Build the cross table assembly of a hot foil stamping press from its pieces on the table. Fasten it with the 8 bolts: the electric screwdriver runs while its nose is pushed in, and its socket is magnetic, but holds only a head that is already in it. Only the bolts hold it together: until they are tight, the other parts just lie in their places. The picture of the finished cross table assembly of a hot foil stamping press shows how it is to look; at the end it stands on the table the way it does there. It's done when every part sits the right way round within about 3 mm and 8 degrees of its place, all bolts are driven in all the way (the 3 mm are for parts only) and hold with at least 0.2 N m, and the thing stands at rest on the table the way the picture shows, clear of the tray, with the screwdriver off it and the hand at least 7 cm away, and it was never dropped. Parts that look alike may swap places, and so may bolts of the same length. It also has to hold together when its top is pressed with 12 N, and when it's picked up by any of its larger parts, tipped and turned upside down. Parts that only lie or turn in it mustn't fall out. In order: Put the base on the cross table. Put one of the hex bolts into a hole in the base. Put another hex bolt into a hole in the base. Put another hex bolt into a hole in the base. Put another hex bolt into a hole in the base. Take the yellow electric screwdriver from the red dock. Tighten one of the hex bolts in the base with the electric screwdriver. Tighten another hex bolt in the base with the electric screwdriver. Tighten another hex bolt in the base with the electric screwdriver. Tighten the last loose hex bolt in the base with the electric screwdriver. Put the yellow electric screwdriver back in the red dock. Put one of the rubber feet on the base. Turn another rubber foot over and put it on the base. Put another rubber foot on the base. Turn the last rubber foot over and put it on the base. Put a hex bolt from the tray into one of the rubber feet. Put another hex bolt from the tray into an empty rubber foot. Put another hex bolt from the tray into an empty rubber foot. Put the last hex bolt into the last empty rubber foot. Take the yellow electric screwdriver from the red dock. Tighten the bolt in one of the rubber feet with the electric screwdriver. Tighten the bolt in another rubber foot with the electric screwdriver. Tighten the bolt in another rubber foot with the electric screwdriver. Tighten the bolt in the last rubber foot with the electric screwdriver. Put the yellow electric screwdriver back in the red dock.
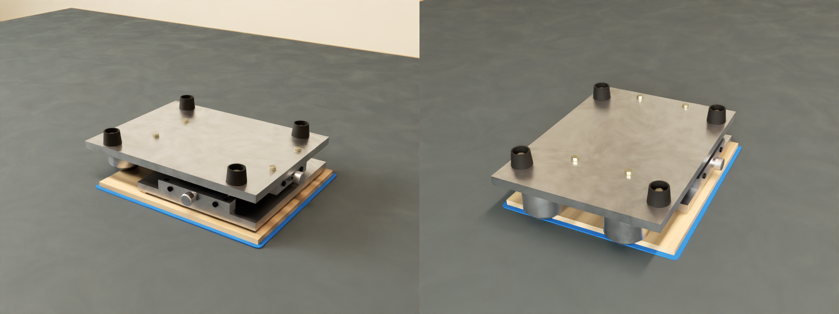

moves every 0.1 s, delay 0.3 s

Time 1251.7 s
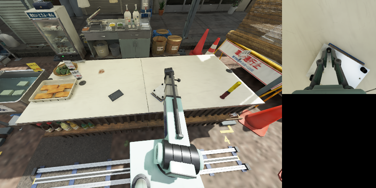C553 R580692417527596493474500403012e561635396 E495552

R467478496493476497500
R454482494489468496500
R445488492486462495500
R440493492484460495500
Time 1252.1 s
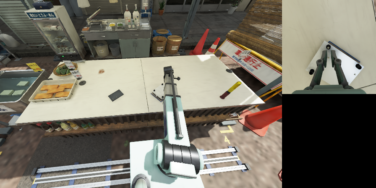C553 R575686416529595493486496401017e556630395 E495552

R439496491483459495500
R439497492483459495500
R440499492482459495500
R440501492481459495500
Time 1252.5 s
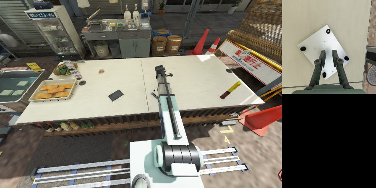C553 R557683414537592492527481406021e537629393 E495552

R439502492480459494500
R438502493480460494500
R437502492479460493500
R437503492479461493500
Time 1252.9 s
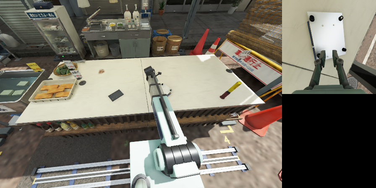C553 R538683411546588492563461432021e516631391 E495552

R437504492478461493500
R437505493477461492500
R437505494477462491500
R436506493477462490500
